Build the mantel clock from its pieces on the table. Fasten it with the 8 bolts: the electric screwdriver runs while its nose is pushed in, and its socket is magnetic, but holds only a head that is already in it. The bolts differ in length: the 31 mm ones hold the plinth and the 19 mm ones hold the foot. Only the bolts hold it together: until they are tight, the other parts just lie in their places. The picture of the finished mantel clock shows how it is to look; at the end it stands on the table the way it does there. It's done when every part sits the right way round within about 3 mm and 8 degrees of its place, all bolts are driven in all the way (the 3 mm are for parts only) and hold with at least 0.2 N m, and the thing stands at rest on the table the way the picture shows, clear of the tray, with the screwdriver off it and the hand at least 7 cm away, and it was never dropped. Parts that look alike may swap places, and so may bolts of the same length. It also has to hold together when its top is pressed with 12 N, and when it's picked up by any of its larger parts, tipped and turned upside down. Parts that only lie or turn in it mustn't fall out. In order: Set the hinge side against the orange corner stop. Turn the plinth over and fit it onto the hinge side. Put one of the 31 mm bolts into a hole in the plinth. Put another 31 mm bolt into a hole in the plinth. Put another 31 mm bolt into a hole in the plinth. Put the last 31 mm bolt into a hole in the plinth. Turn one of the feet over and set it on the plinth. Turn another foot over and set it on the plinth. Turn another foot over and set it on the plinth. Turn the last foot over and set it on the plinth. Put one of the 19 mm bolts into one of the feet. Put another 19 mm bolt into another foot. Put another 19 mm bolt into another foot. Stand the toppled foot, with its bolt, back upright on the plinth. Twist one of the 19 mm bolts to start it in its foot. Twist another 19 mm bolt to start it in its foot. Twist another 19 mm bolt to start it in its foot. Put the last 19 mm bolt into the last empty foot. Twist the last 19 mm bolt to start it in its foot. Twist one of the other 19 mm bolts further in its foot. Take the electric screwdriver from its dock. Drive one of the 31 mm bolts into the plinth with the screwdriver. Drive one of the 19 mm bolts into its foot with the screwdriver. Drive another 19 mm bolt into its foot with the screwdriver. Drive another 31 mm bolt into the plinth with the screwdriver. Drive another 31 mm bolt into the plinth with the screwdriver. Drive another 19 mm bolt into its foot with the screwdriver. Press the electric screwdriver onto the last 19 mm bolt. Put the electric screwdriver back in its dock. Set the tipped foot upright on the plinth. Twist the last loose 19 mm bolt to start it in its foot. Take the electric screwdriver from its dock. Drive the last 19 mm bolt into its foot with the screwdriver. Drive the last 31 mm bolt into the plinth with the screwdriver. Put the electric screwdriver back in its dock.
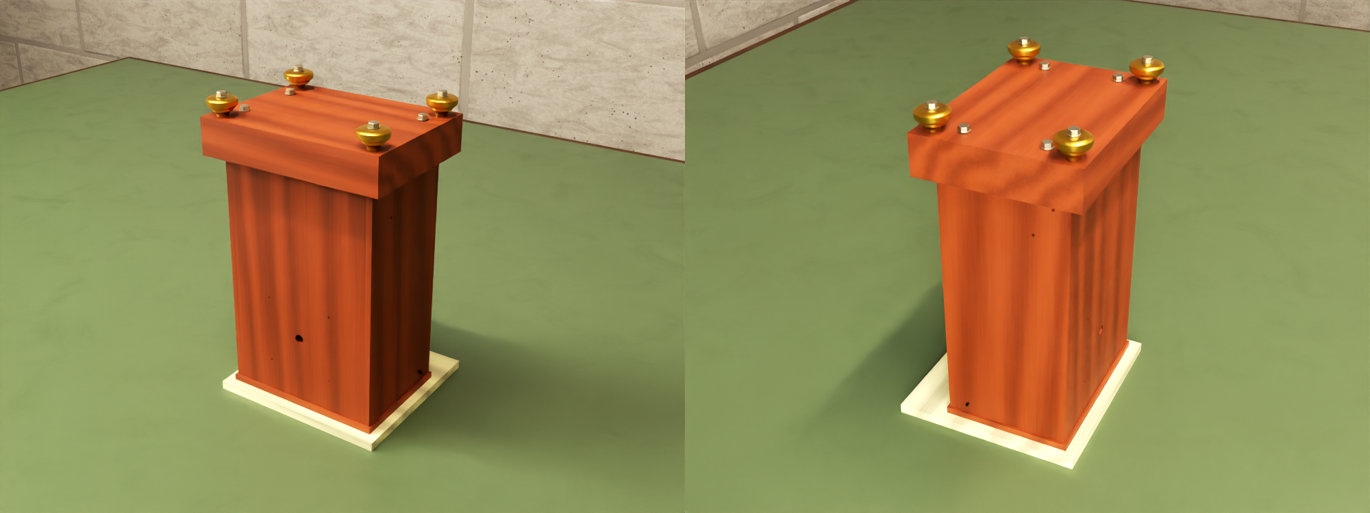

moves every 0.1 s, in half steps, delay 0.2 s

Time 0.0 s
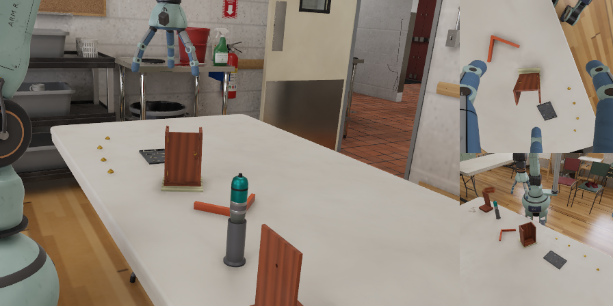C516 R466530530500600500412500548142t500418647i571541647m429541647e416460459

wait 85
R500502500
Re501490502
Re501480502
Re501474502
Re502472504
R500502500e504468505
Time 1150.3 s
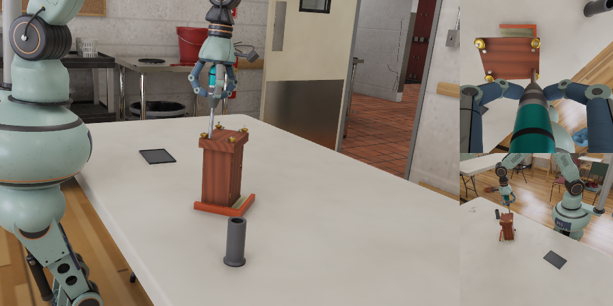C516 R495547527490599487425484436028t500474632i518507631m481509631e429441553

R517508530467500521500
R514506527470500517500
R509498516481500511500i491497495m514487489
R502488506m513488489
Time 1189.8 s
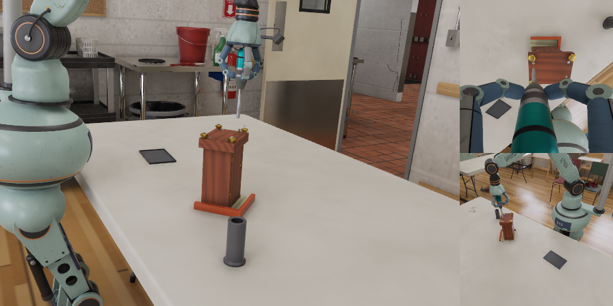C516 R512537544496600498424495435029t500475632i520508631m481508631e433444557

R508500499
R513500499
R515500500
R515500500
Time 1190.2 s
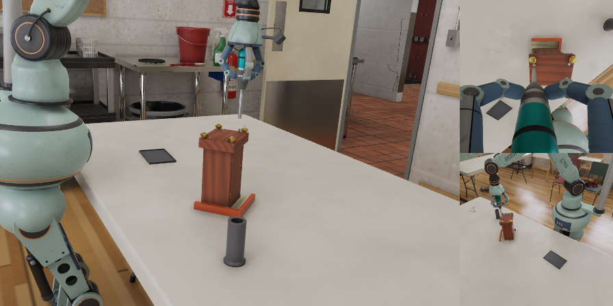C516 R513537544497600498424496435029t500475632i520508631m481508631e434445556

R513502499i487496492
R508504499
R504504498
R502504499
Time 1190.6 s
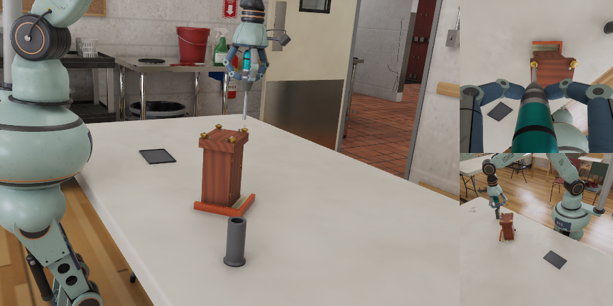C516 R516538544497600498424496435029t500475632i520508631m481508631e436447556

R500506500
R500506500m514493490
R500506500
R500506500
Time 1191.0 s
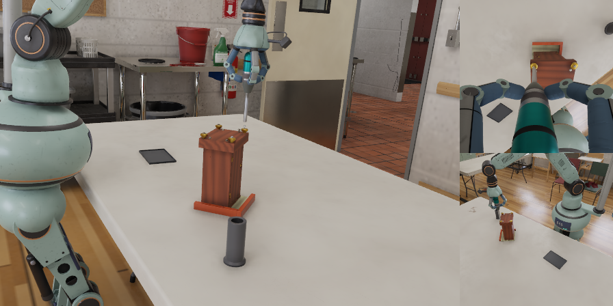C516 R516540544497600498424496435029t500475632i520508631m481508631e437447556

R500508500
R500508500
R498508501
R498508501
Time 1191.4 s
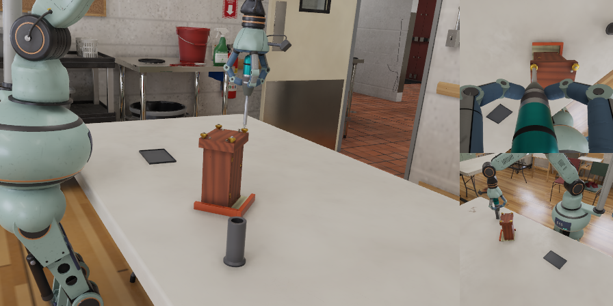C516 R517542544497600498424496435029t500475632i520508631m481508631e438448556

R500510500m515492490
Rt500510495i486495492
Ri485495492m516492489
R500506500i485495491
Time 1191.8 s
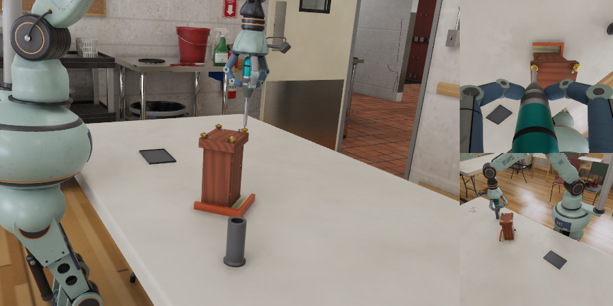C516 R517543544497600498424497435029t500475632i520508631m481508631e438448556

R499508498i485494491m517492489
hold
hold
hold
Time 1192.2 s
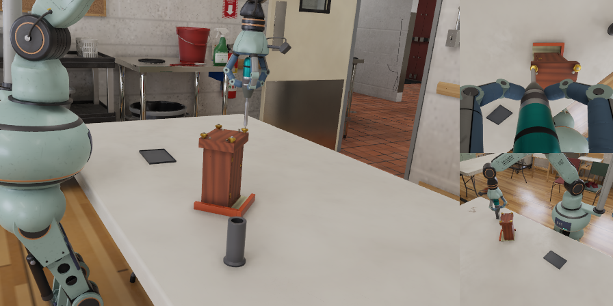C516 R517543544498600499424497435028t500475632i519508631m481508630e438448556

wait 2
Ri484494491
R498508501
hold
R499506498
R499506498
R499508498
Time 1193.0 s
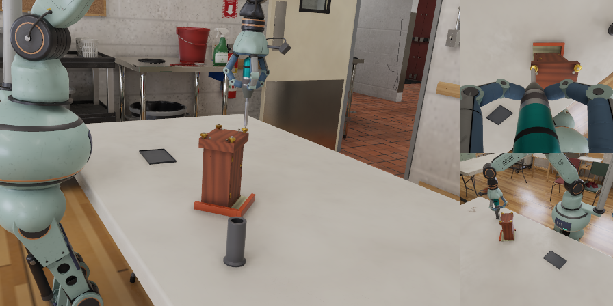C516 R517543544498600499424497435028t500475632i519508631m481508630e438448556

Rm516493489
hold
hold
Rm517493489
Ri484494490m517492489
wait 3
R497508499m517493489
hold
hold
Rt500511495m518492489
hold
hold
Rm517493489
hold
R499508498t500510495
hold
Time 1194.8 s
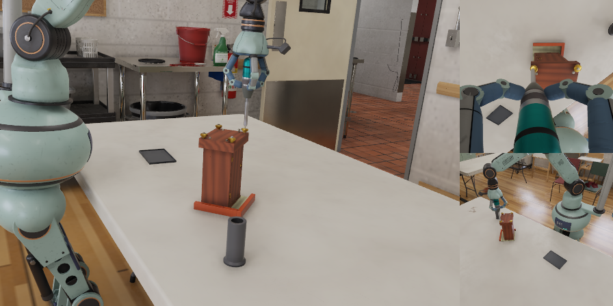C516 R516543544498600499424497435028t500475632i519508631m481508630e438448556

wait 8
Rt500510496
hold
hold
hold
hold
hold
Rm517493490
hold
hold
hold
hold
hold
hold
Rm517494490
hold
R500508500495500504500
hold
R499508498497500503500m517493489
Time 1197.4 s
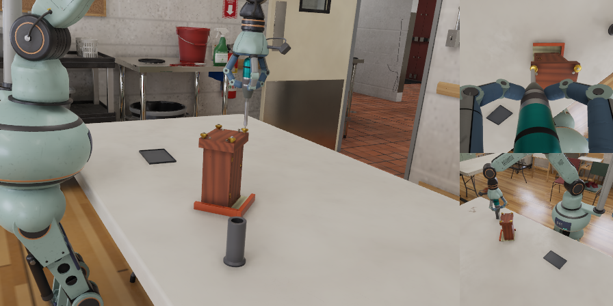C516 R517543544497600498424496435028t500475632i519508631m481508630e438448556

hold
Ri483495489
hold
Rm518493489
Ri483494489
hold
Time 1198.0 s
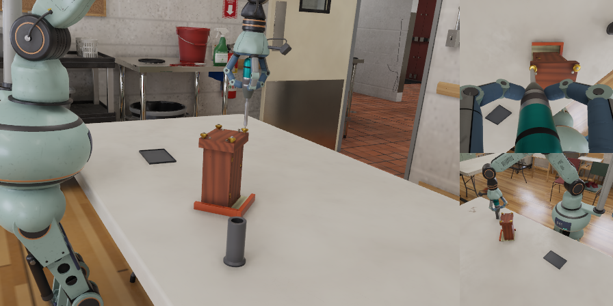C516 R517543544496600497424495435028t500475631i519508631m481508630e439449556

Rm517493489
hold
hold
Rm518493489
hold
hold
hold
Rm517493489
hold
hold
Rm518493489
hold
R497506499
hold
R499508498
R499508498
hold
hold
Ri482494488
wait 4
Rm517493489
hold
Rt500509497
Rm518493489
hold
hold
R497502499498500501500
R496500500499500498500
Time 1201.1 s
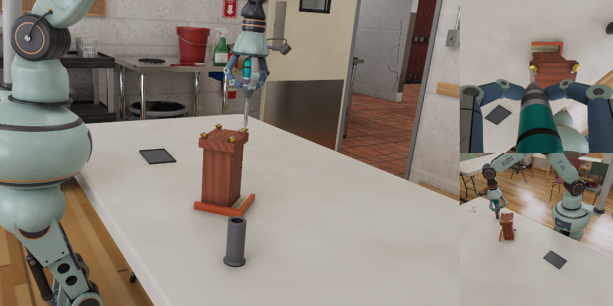C516 R517543544496600497424495435028t500475631i519509631m481508630e439449556

R483502501500500485500
R470506500499500472500
R460504498498500466500i482494488m517493489
R461506500499500463500
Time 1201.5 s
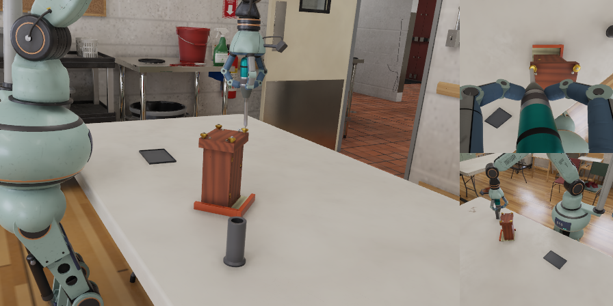C516 R514543544508600497424504435028t500475631i519509631m481509630e431443557

R463508501500500465500
R467506499499500468500
R476498500500500476500
R488490498500500489500t500508497i483494488m517493489
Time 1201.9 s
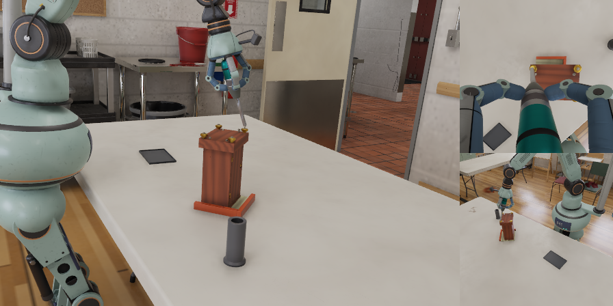C516 R506544544534594496428524435028t500476632i519509631m481509631e415434558

R502484499498500501500i483494489m517494490
R509478501500500511500i484495490
R514476498501500517500t500507497m516494490
R520478496499500522500
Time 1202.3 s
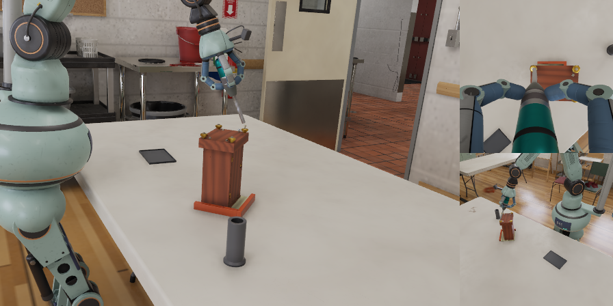C516 R506541544536593496429525435028t500476633i519509631m481509631e413433559

R523482492499500529500i485495490
R523488488501500532500m515495491
R524492485501500532500i485495491
R522494484500500530500
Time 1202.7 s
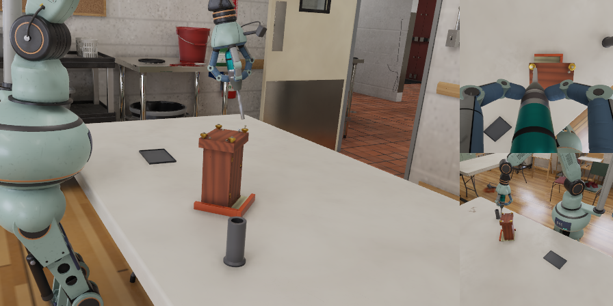C516 R510537542516599497425510435029t500475633i519509631m481509631e422437557

R517496488500500524500
R513498490499500518500
R507498495498500512500
Ri486496491
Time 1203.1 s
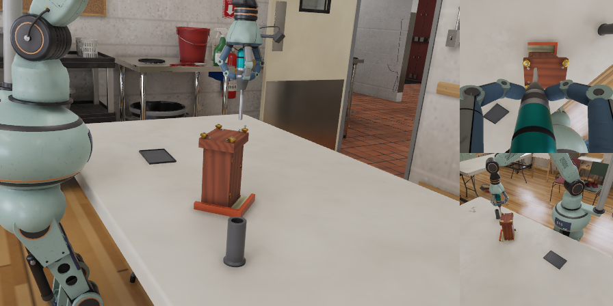C516 R513537540497600497424496435029t500475633i519509631m481509631e434445555

hold
hold
hold
Rm516495490
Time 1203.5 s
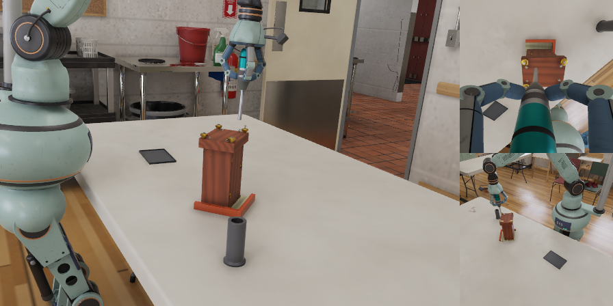C516 R513537539495600496425494435029t500475633i519510631m481509631e435446555

hold
hold
hold
hold
hold
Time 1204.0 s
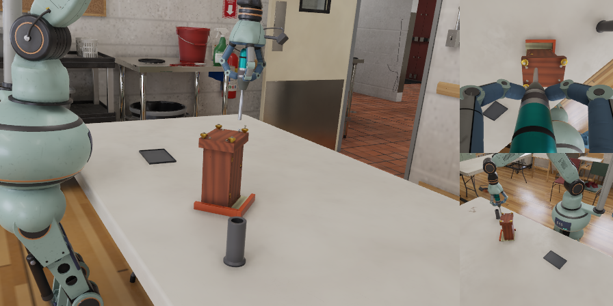C516 R513537539495600496425494435029t500476633i519509631m481509631e435446555

hold
hold
hold
hold
hold
Rt500507496
Ri486495492
hold
hold
Rm516494490
hold
hold
hold
hold
hold
hold
hold
Ri486496492
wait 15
Ri486496493
hold
hold
hold
hold
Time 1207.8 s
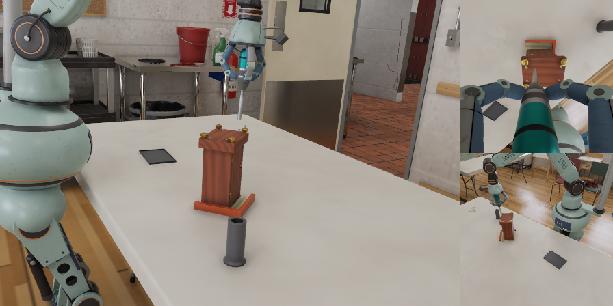C516 R513537539495600496425494435029t500476633i520510632m481509631e435446555

Rm515494490
hold
hold
hold
R503498501
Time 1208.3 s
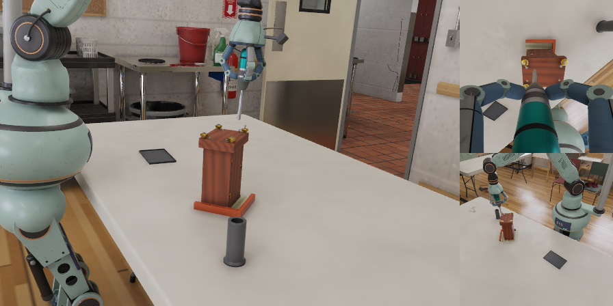C516 R513537539495600496425494435029t500476633i520510632m482509631e435446555

R505500507m515494491
R508500514502500499500
R513500520
R514500522
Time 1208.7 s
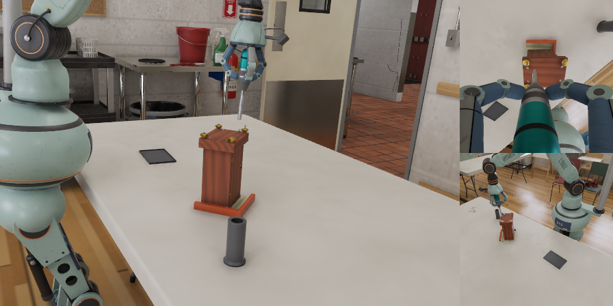C516 R514537541495600497425494435029t500476633i520510632m482509631e436446555

R513502520
R510502513
R505504507
R502504504
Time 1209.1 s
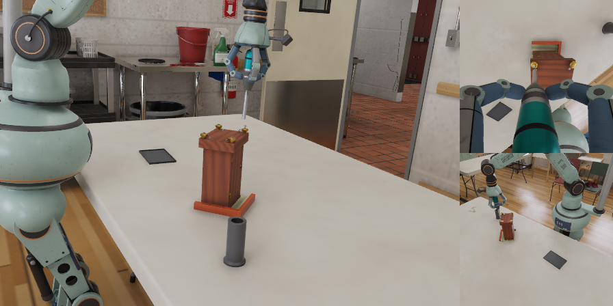C516 R517538545495600497425494435029t500476633i520510632m482509631e438448557

R499506503
R498506501
R500506500i485496492
R500506500
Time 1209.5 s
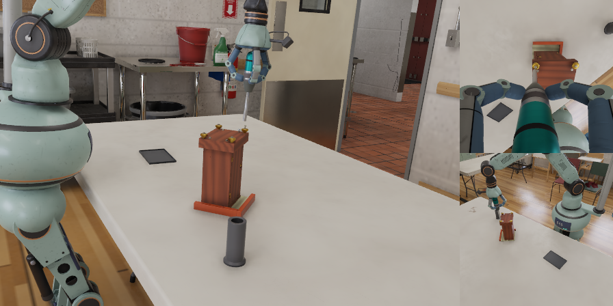C516 R517539546495600497425494435029t500476633i520510632m482509631e438448557

R500506500
R500506500m514494491
R500506500
R500506500
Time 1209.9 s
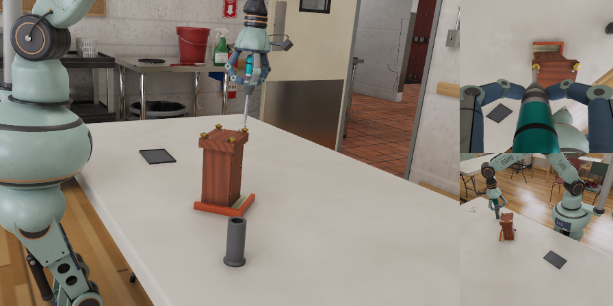C516 R517541545495600497425495435029t500476633i520510632m482509631e439449557

R500508500
R500510500t500507496
R500510500i485495491m515494492
Rt500508495i484495490m516494491
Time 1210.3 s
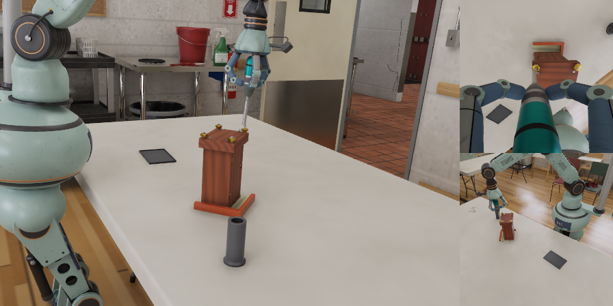C516 R517542546496600497425495435029t500476632i520510632m482509630e439449557

hold
R500508500i483494490m517493490
Rt500509496i482494489m518492489
hold
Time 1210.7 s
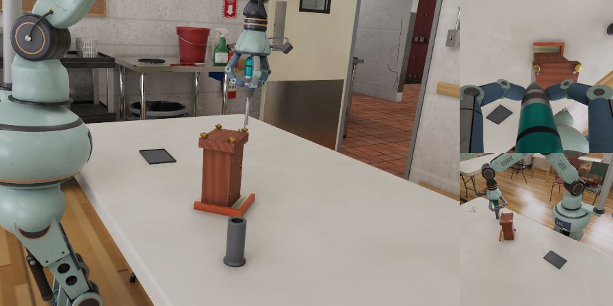C516 R518543546496600497425495435028t500476631i519510631m482509630e439449557

R497506499m517493489
Rm517493490
hold
hold
R498508501
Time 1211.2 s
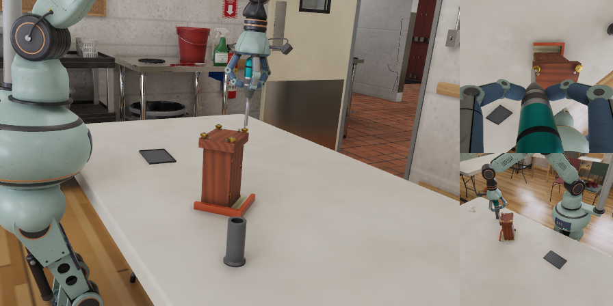C516 R518543546496600497425495435028t500476631i519510631m482509630e439449557

hold
Rm517492489
Rm517493490
R499502498t500508496i483494489m516493490
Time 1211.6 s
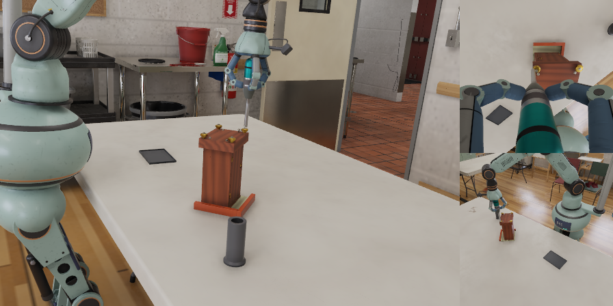C516 R517544546496600497424495435028t500476632i519510631m481509631e439450557

R499504498
R500506500
hold
R500506500
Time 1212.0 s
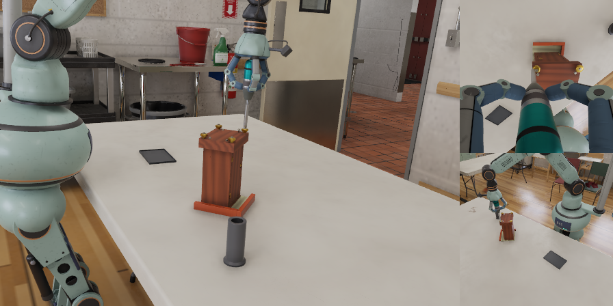C516 R517544546496600497425495435028t500476632i519510631m481509631e440450557

hold
R500506500
Rm517493490
R500506500i483493489
R500508500
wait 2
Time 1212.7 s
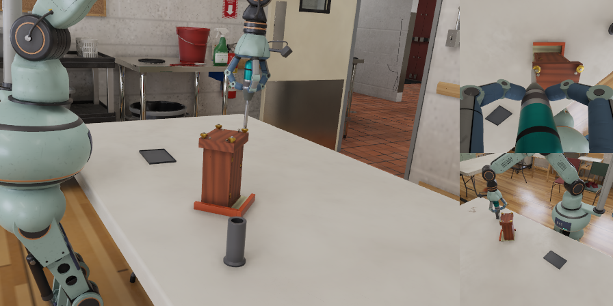C516 R517545546496600497425495435028t500476632i519510631m482510630e440450557

hold
Ri482493488m518492489
R499500498
R500502500m517493490
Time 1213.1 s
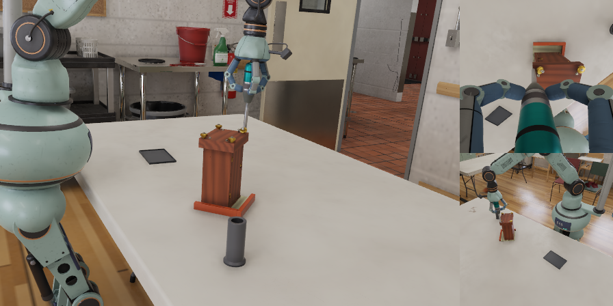C516 R517546546495600497425495435029t500476632i520510632m482509631e440450557

R500504500i483494489m516494490
R500506500m515494490
R500508500t500508496
R500508500m515494491
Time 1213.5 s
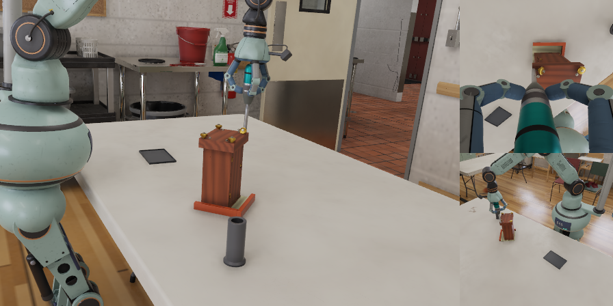C516 R517547545496600497425495435028t500476632i519510631m482509631e440450557

R500508500m516493490
hold
Ri483494489
hold
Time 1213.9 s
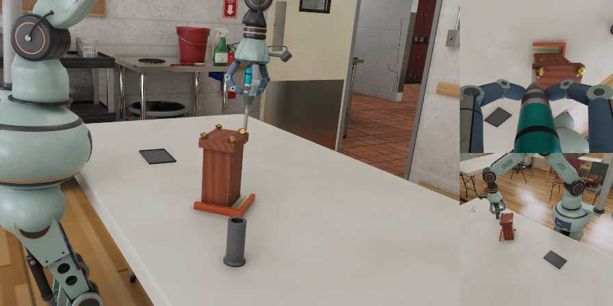C516 R517548546496600497425495435028t500476632i519510631m482510630e441451557

R500506500t500509496m517493490
Rm517493489
Ri482493488
hold
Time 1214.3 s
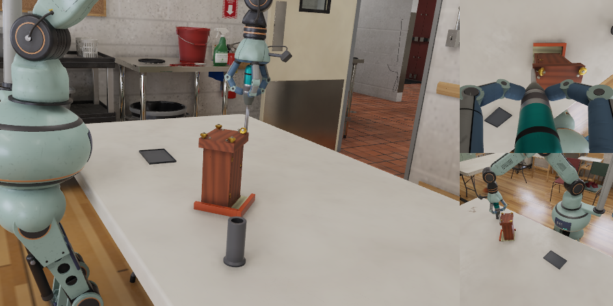C516 R518548546496600497425495435028t500476632i519510631m482509630e441451557

R497508499
hold
R500506500
Rm517492489
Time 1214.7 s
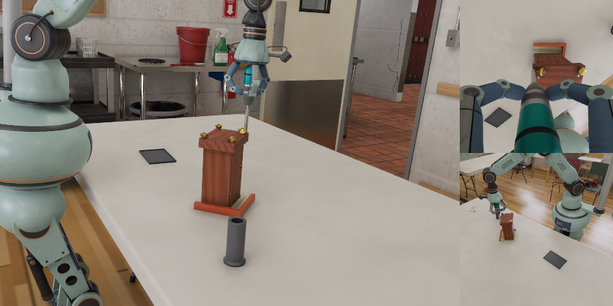C516 R517548546496600497425495435028t500476632i519510631m482509630e441450557

hold
hold
R499508498
hold
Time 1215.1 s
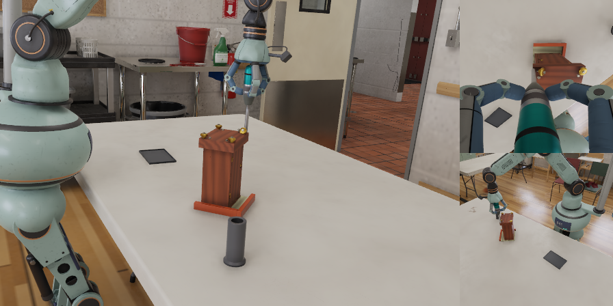C516 R518548546496600497424495435028t500476632i519510631m482509630e441451557

hold
hold
hold
hold
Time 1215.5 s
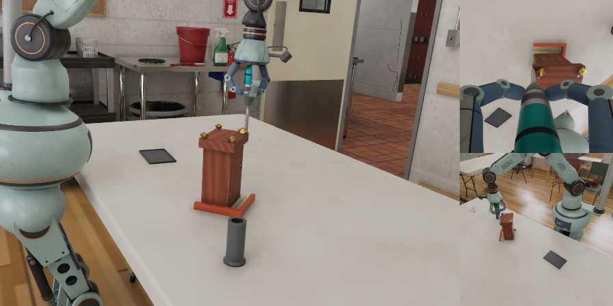C516 R518548546496600497425495435028t500476632i519510631m482509630e441451557

hold
hold
hold
R498500501t500510496
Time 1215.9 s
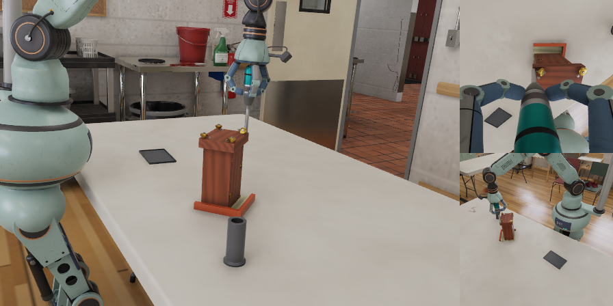C516 R518548546496600497424495435028t500476632i519510631m482509630e441451557

R497490499
R499480498
R499472498
R500468500t500509495m516493490
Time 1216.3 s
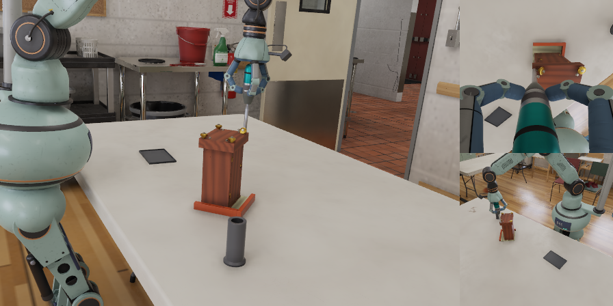C516 R517546545496600497425495435028t500476632i519510631m482509630e440450557

R500472500i483492489
R500480500i484493489
R500490500m515493490
Rm515493491
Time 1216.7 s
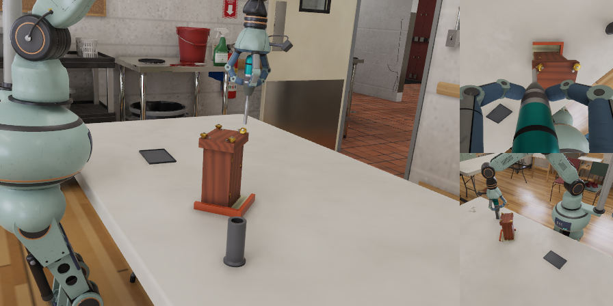C516 R517540545496600497425495435028t500476632i519510631m482509631e438449557

hold
Rt500508496
hold
hold
Ri484493490
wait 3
Rm514493491
hold
Ri485492489
hold
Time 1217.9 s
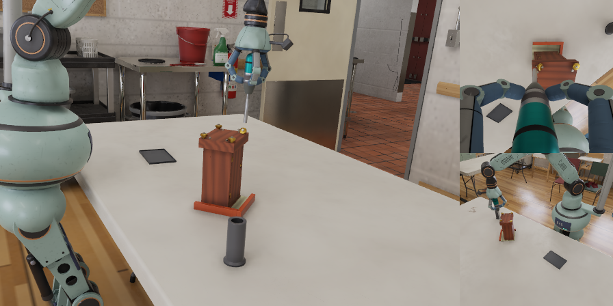C516 R517540545496600497425495435028t500475632i519510631m482509631e438449557

hold
hold
hold
Rt500509495
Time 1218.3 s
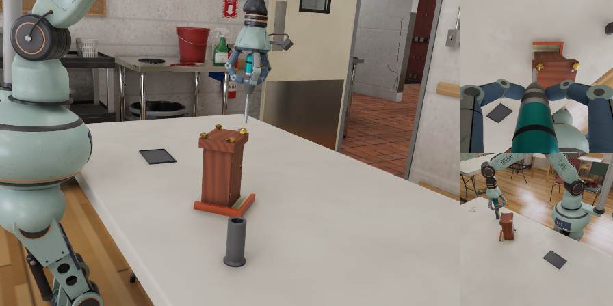C516 R517540545496600497425495435028t500475633i519510631m482509631e438449557

hold
hold
hold
Ri485492490
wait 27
Rm514493492
hold
hold
hold
hold
hold
hold
Rm513494492
hold
Ri486492491
hold
hold
hold
Rm513493492
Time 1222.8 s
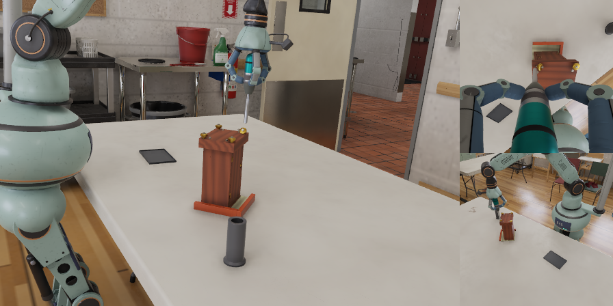C516 R517540545496600497425495435029t500475633i520509631m482509631e438449557

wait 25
Rm512492492
hold
hold
hold
hold
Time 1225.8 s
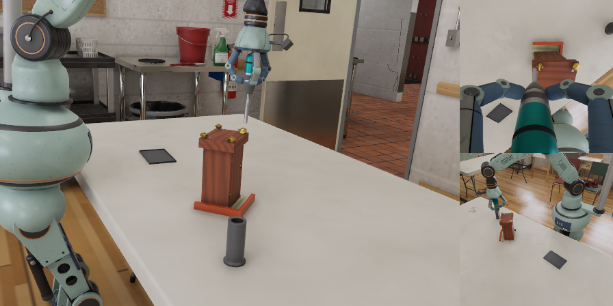C516 R517540545496600497425495435029t500475633i519509631m482508631e438449557

hold
R500496500
R500482496m513493491
R500466489500502500500
R498472464500508500500
R496486434500514500500
